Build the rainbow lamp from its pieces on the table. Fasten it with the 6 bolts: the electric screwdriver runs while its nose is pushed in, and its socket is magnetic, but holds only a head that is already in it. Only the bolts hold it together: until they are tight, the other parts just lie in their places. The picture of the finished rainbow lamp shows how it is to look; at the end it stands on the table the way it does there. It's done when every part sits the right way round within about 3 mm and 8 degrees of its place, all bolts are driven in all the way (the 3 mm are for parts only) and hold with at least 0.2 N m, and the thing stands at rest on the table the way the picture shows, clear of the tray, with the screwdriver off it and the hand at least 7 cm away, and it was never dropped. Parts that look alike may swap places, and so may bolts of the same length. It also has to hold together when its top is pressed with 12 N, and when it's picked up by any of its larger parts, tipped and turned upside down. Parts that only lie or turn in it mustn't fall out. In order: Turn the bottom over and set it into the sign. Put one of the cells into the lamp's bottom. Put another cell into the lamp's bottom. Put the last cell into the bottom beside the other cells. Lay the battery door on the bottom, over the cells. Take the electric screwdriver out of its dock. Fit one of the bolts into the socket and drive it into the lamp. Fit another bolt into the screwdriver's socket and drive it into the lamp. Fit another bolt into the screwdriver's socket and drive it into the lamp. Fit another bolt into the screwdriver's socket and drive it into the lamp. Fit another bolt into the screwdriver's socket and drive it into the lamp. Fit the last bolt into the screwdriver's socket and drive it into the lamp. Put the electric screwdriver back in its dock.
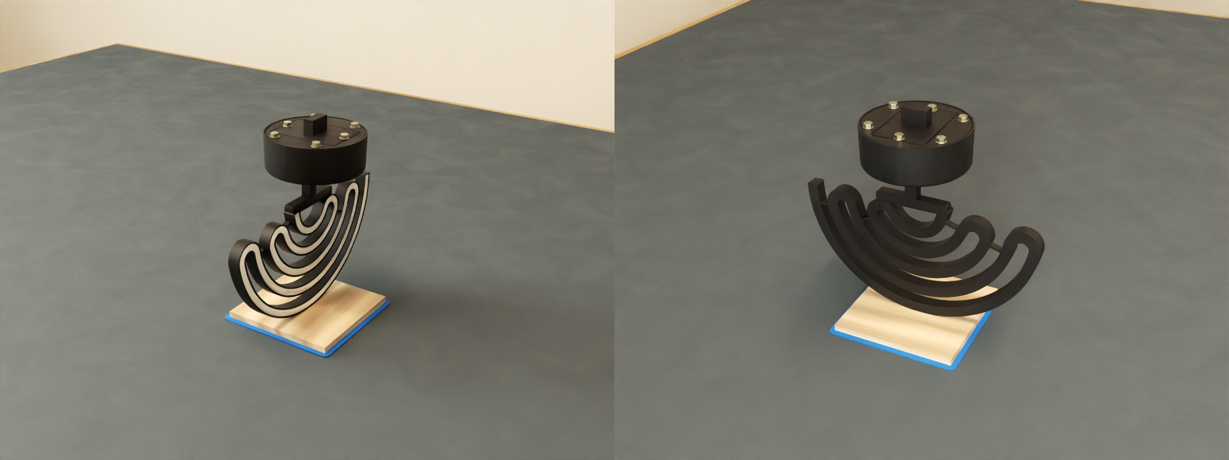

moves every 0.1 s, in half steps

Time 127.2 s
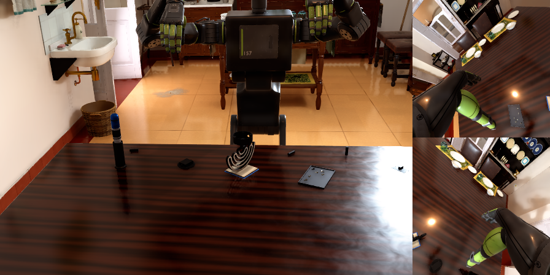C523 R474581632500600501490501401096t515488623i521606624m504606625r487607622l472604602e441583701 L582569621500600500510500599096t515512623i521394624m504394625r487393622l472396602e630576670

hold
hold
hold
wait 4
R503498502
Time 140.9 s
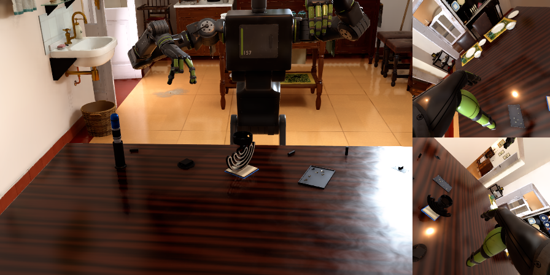C523 R472618654496594466577481439096t515488623i524605624m506606625r489539571l478539563e423615740 L582569620500600500510500599096t515512623i521394624m504394625r487393622l472396602e630576670

Rr501500498l501500498
Rr501500498l500500498
Rr500500498l500500498
Rr500500498
Rr500501497l500500499
Rr500500498
Rr500500499
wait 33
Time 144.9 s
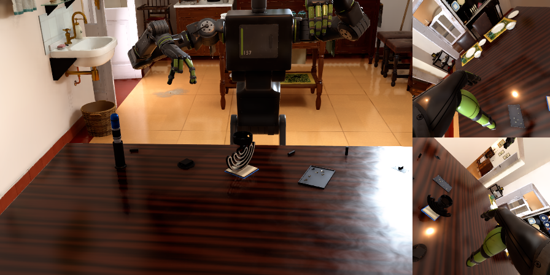C523 R472618654496594466577481439096t515488623i524605624m506606625r490540566l479539560e423615740 L582569620500600500510500599096t515512623i521394624m504394625r487393622l472396602e630576670

R502504501501500498500
R501522496504500498500
R500544490507500497500t500507501i500491501m500493500
R499564487509500497500t500512501i500485501m500488500
